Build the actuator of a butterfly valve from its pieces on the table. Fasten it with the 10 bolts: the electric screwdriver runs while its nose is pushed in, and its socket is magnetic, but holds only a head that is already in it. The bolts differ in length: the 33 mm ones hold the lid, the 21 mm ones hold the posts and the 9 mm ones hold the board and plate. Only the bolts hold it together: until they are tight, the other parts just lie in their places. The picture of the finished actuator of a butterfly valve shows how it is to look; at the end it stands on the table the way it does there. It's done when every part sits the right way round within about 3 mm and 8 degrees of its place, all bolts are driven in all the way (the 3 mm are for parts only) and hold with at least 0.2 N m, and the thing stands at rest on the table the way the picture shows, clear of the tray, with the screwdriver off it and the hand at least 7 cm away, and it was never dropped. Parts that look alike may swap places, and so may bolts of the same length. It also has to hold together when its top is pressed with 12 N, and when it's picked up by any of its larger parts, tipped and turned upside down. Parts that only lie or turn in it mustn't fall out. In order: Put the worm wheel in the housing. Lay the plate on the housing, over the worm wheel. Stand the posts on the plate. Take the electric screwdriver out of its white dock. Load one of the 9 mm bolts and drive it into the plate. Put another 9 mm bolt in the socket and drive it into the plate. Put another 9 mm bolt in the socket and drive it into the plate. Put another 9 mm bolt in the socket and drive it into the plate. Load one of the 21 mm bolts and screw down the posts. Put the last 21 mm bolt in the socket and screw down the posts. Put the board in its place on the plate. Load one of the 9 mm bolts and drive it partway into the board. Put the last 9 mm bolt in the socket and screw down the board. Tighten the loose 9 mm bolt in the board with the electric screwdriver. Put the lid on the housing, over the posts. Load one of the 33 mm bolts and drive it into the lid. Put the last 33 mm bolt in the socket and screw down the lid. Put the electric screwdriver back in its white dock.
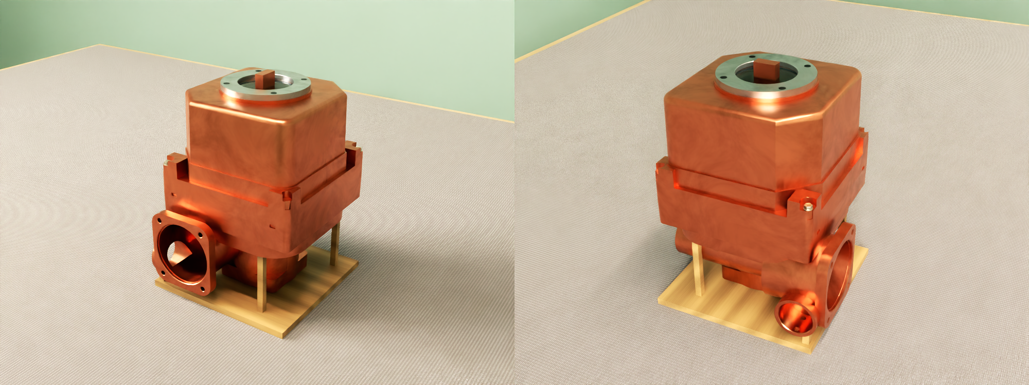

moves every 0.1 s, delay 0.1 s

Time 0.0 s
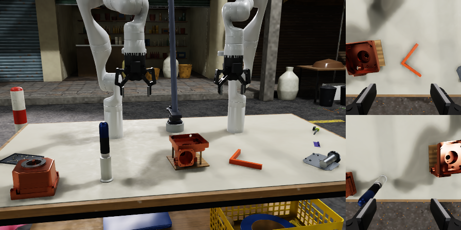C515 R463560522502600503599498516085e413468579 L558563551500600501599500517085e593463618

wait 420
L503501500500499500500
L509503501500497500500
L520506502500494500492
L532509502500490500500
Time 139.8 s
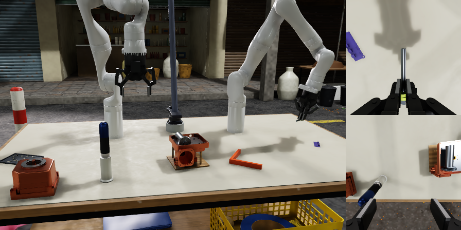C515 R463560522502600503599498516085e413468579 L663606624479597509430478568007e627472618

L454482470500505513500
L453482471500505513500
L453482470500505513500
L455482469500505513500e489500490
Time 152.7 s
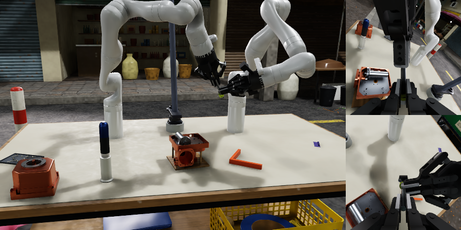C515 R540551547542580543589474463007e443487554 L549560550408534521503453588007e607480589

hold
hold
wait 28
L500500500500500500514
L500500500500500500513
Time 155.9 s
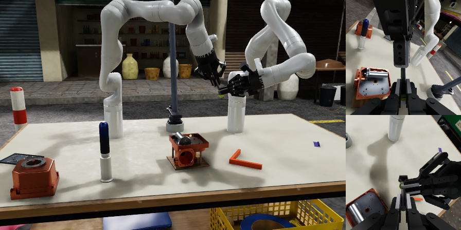C515 R540551547541580543589474463007e444487554 L549560550408533521503453588008e608480589

hold
hold
L501500500
L505498499
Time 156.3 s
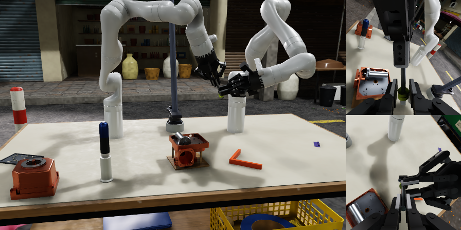C515 R540551547542580543589474463007e443487554 L549560550408533521503453588020e608480589

L512496497
L521493495
L528490495
L533492494499500496500
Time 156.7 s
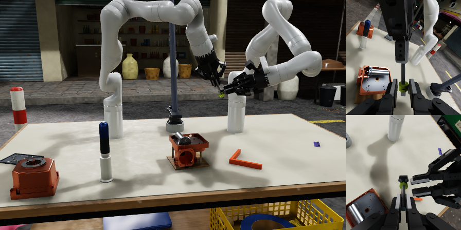C515 R540551547542580543589474463007e443487554 L556558549408533521503453588020e610480589

L535496495498500490500
R499502500500501501500 L534501497497500486500
R497504499499503503500 L531505499497500483500
R493508499499507506500 L529508499496500482500
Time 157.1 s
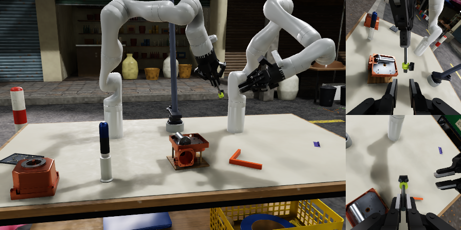C515 R540551547541581543589475462007e443487554 L570557547414547519495456589020e612478593

R489511500499510508500 L528508499496501481500
R487516500498512510500 L529509499496501481500e484489512
R485517499498513512500 L528508499496500481500
R485518499497514512500 L529507499496500481500
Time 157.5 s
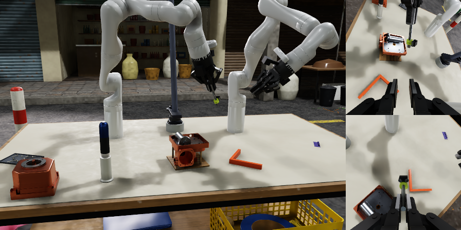C515 R535558547535587534584487447007e443482560 L584560546432572515483465592020e606473599

R485518498497515512500 L529508500496500480500
R485517499496515511500 L529508500495500480500
R485517499496515511500 L529507500495500481500
R486517500495516511500 L529507500496501481500
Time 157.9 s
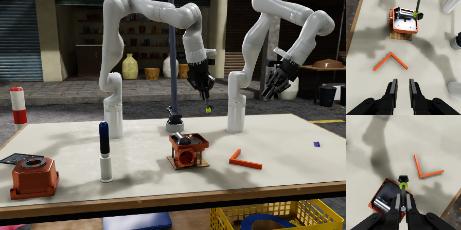C515 R529566546526594523571497430007e445477567 L597563546454588509475477594020e600468606

R485517500495516511500 L529507499496501480500
R486516500494515510500 L529508499496500480500
R487516499492514509500 L530508499496500481500
R487516501491514509500 L527507500496500482500
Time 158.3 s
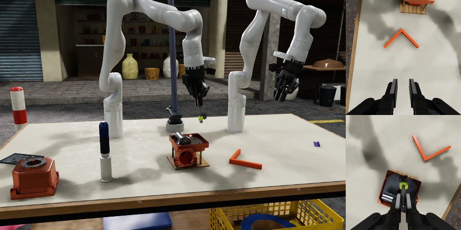C515 R524573546515598510554501416007e448474574 L609567546480598504471490595020e595465611

R488515502490514509500 L523506500496500483500
R488514502489513509500 L518504500497500487500
R488515503489513509500 L512503500498500491500
R490520503490511507500 L505501500
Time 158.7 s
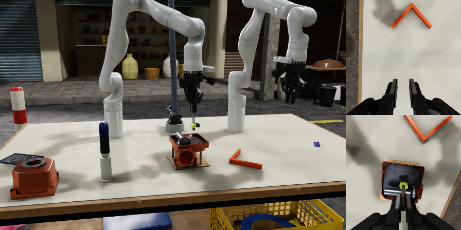C515 R519580547502600494536493407007e453471582 L617568546498600500470500595020e592464615

R494526503492508505500
R496526502496505504500
R499520501
R500510500 L500500500
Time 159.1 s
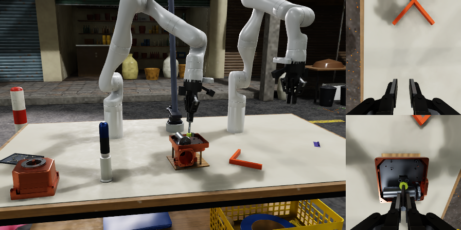C515 R517590548496599487528489405007e459473583 L617568546499600499470500595020e591464615

hold
R500500500
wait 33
R500501501
R499503501
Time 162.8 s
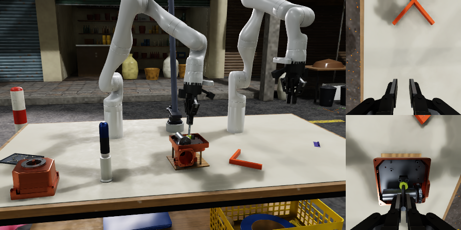C515 R517591548496599487528489405007e459473583 L617568546499600499470500595020e591464615

R499503500501500499500
R499502499503500498500
R498501497505500497500
R498501496506500497500
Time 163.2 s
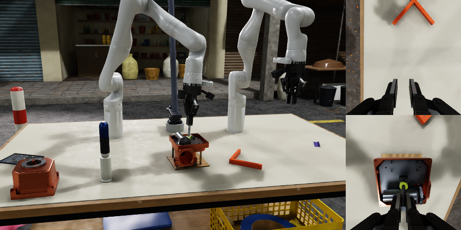C515 R517592548497599489528490405007e458473582 L617568546499600499470500595020e591464615

R497501496506500497500
R498502496505500497500
R498503496504500497500
R499505497
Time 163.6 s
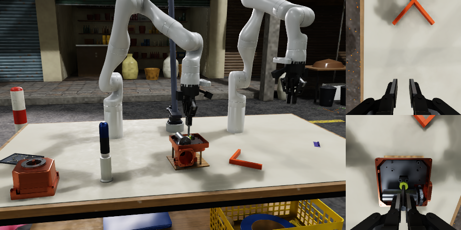C515 R516592546502600498528497404007e454474577 L617568546499600499470500595020e591464615

R500500500500500500500
hold
R500500500
hold
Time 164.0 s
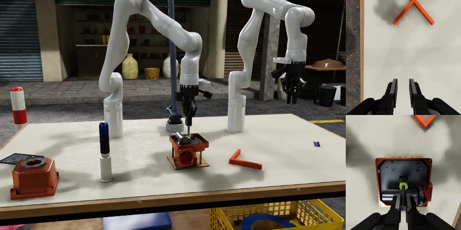C515 R516592546503600499528498404007e454474577 L617568546499600499470500595020e591464615

hold
hold
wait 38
R499498500
R500496500498500500500
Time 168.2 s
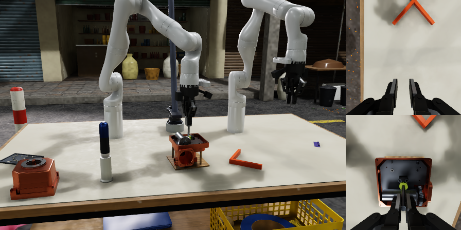C515 R516592546503600499528498404007e454474576 L617568546499600499470500595020e591464615

R501496503495500502500
R503498506493500503500
R502499506492500503500
R501499503494500503500
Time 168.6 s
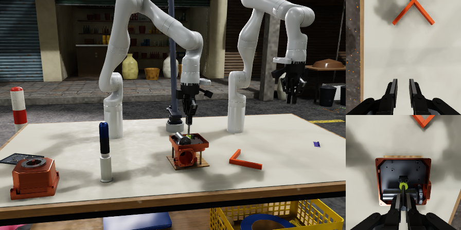C515 R516591547500600491528492404007e456472582 L617568546499600499470500595020e591464615

hold
hold
R500500500
hold
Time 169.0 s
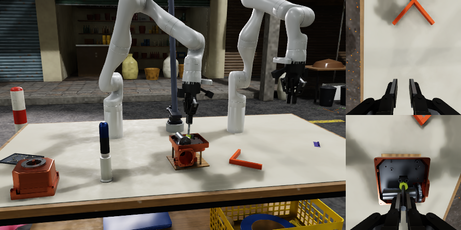C515 R516591547498599488529489405007e457472583 L617568546499600499470500595020e591464615

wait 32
R500500500
R501503500
R501505501499501500500
R500505501500501500500
R500502501502500499500
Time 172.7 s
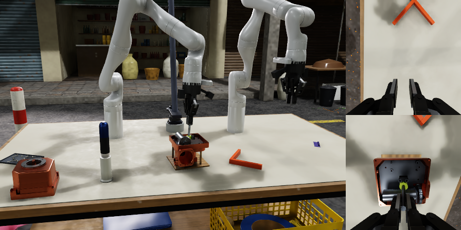C515 R517592548498599487528488405007e458473583 L617568546499600499470500595020e591464615

R499502498504500498500
R498502497506500497500
R498501495506500496500
R498499495506500496500
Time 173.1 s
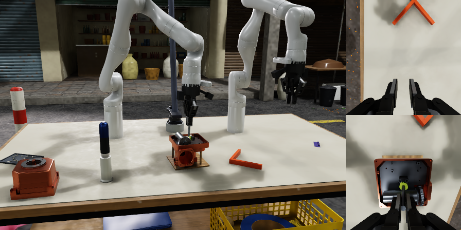C515 R516593547501600493527493404007e455473579 L617568546499600499470500595020e591464615

R498500496505500497500
R499503497
R500505499
R500506499500500500500
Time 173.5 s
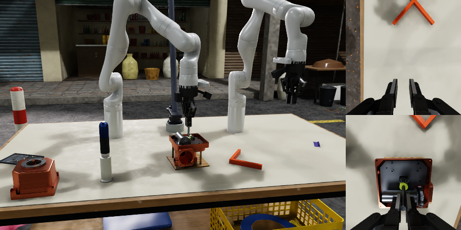C515 R516593546505600499527498404007e453474576 L617568546499600499470500595020e591464615

R500506499
R500505499
R500503500
R500500500500500500500
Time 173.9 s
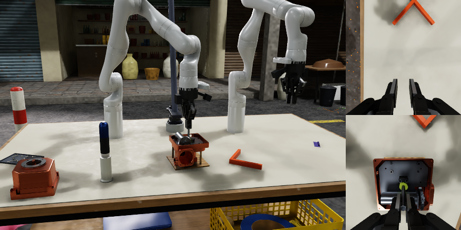C515 R516595545505600500527499404007e453475575 L617568546499600499470500595020e591464615

hold
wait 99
R500500500500500500514
R500500500499500500510
hold
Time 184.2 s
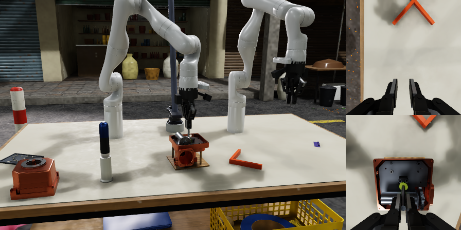C515 R516595546505600500527499404007e453475575 L617568546499600499470500595020e591464615

hold
hold
R500496500
R500490500
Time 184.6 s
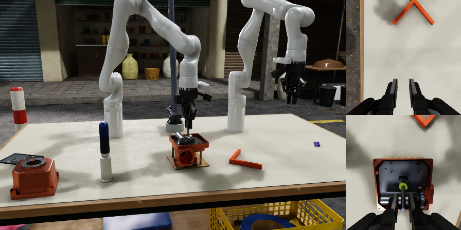C515 R516595545505600499527498404017e453475576 L617568546499600499470500595020e591464615

R499480500
R498470500500500500505
R496461498500505498500
R491457496500513497509
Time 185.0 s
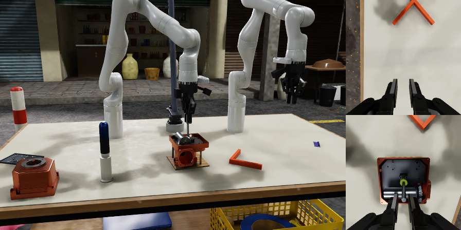C515 R515584546505600499527497404018e449471580 L617568546499600499470500595020e591464615

R485458492500520496500
R480463491500524495504
R477470490500526494500
R476475490501527494504
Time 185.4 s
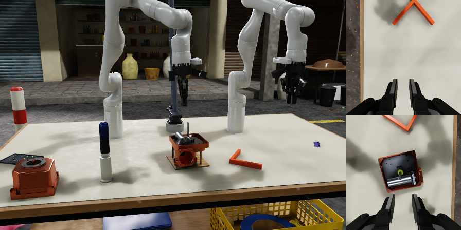C515 R509568542511599495497496400030e439465590 L618568546499600499470500595020e591464615

R476481490502528495500
R476485490503528496503
R477487490503527496500
R477488490503527496503
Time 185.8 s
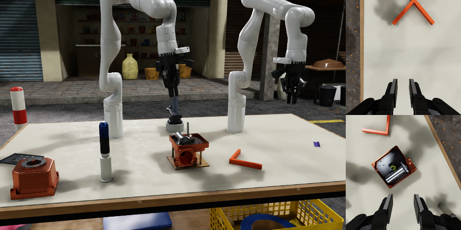C515 R500560538516598493461499408035e434462596 L617568546499600499470500595020e591464615

R477490490504527496500
R477491489504527497503
R477492489504527497500
R478493490504527497503
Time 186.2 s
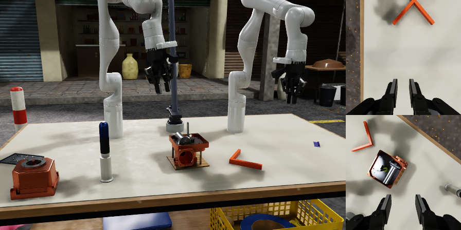C515 R489555532518598491425507434041e429460601 L617568546499600499470500595020e591464615

R477495489505528497500
R478496489505527497503
R478497489505527496500
R478498491505527496503
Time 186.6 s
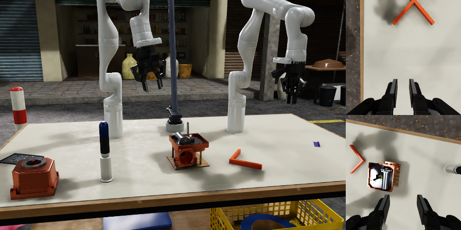C515 R480553527518598490407514466046e428460603 L617568546499600499470500595020e591464615

R477499490505527495500
R477499489506527494500
R477499489506526494500
R478499490506526493500
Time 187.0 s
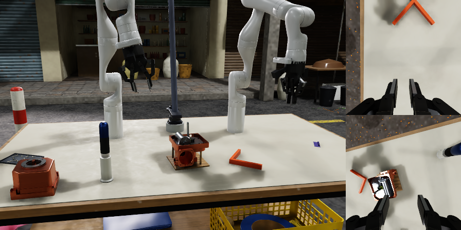C515 R470552522522597489403522507049e426460604 L617568546499600499470500595020e591464615

R479500491506526492500
R479501490506526491505
R480501491506525490500
R479501490506524489500
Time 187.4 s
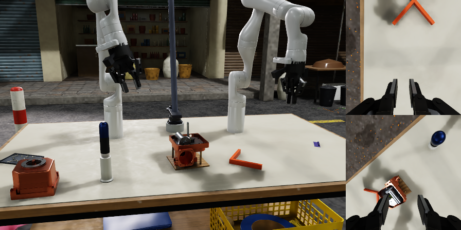C515 R459553517530595488419532549055e424460604 L617568546499600499470500595020e591464615

R479501490506524487497
R479502490507523486500
R479502490507522485500
R480501491508521484500
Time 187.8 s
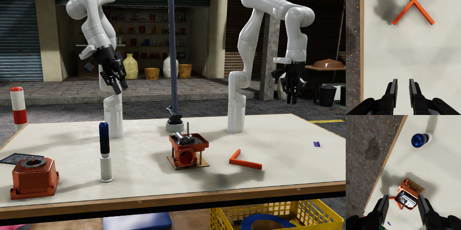C515 R450553513543589484448538576050e421460602 L617568546499600499470500595020e591464615

R480501491508521483500
R482502492509520481500
R482503492509518480500
R481504492509517480500
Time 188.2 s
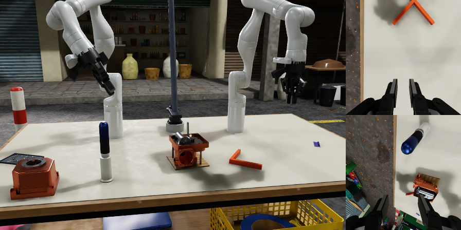C515 R442554510557580480479537590050e418461598 L617568546499600499470500595020e591464615

R482503492509516479500
R483503492510514478500
R483505492511513477500
R483506492511512476500
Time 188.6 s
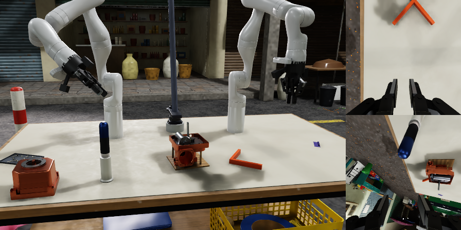C515 R434556507573563475511526596050e411465588 L617568546499600499470500595020e591464615

R484512493510510477500
R486521494509508479500
R490534495506505485500
R495547496503502492500
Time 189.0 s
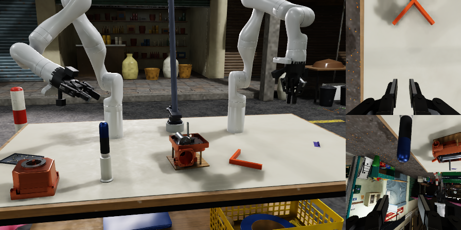C515 R427561504586542470532504595050e398474573 L617568546499600499470500595020e591464615

R500553498
R501555500500500499500
R500552501
R499549502
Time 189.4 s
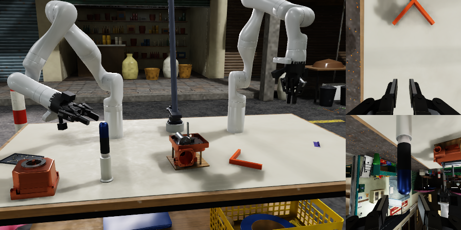C515 R426585503588536469533499594050e386491556 L617568546499600499470500595020e591464615

R499538502
R500526501
R500512499
R501505500
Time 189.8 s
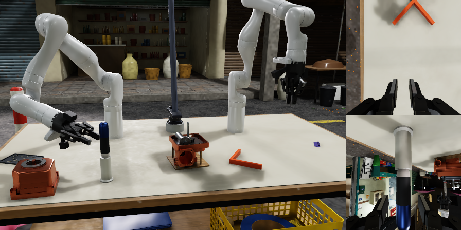C515 R426599504588536469533500594050e382499551 L618568546499600499470500595020e591464615

R500501500
hold
hold
hold
hold
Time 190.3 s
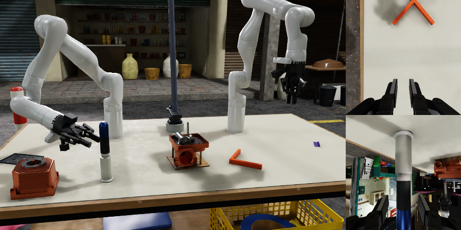C515 R426600504588536469533500594050e382500550 L617568546499600499470500595020e591464615

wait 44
R503500499
R508502498501500501500
R515504496
R520506493e515501492
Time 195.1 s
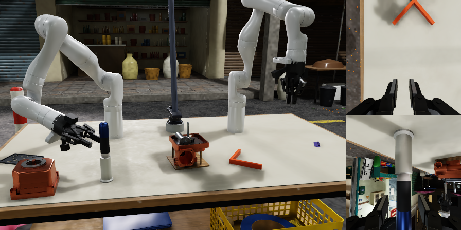C515 R428601503588537469533499594050e384499549 L618568546499600499470500595020e591464615

R522508491
R520507492
R514505495
hold
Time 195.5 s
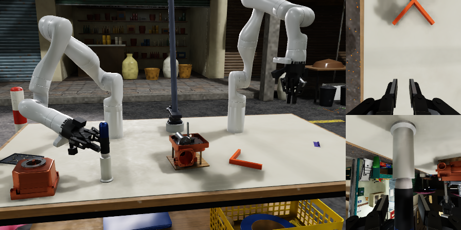C515 R436604500588537470533499594050e388501546 L617568546499600499470500595020e591464615

hold
hold
R500499500500500501460
R500500500500500500460
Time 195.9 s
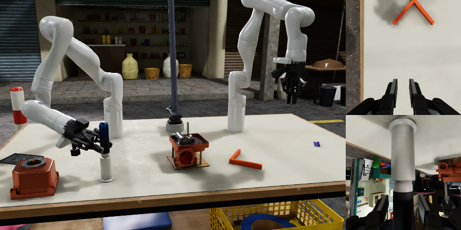C515 R437604500588537469533499594050e389501546 L618568546499600499470500595020e591464615

R500500500500500500460
R500501500500500500461
R500500500
hold
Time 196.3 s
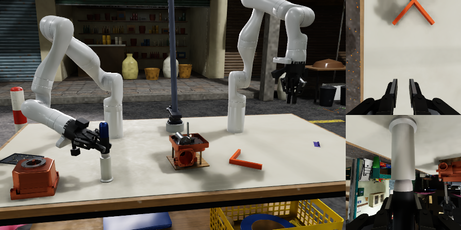C515 R437604500588537469533499594032e389501546 L617568546499600499470500595020e591464615

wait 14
L500500500500500500505
R500496500 L496499499500499501500
R500489500 L490498498500497501506
R500476500 L479495497500493503500
R500466500 L468492495500489505505
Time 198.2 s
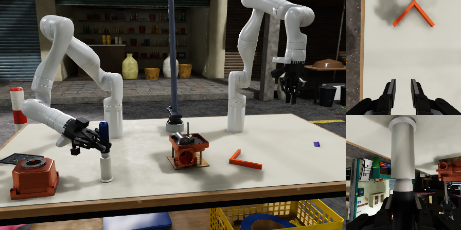C515 R437601500587538469534499594032e390497548 L614568545498600499467500594026e591463616

R501462501 L458490494500485506500
R500462501 L451490492500483507506
R504464504500499502500 L448488492500482508500
R511466508500496506500 L448487492501482508506
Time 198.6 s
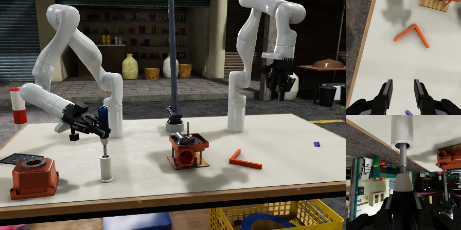C515 R437586500587538469534499594032e395485558 L596564543489599498446496584037e587463617

R525474516500492512500 L448487493502483508500
R536483522500489517500 L448489493502483509506
R544489527501487520500 L447489492502483509500
R545490528501485521500 L447488492503483509500
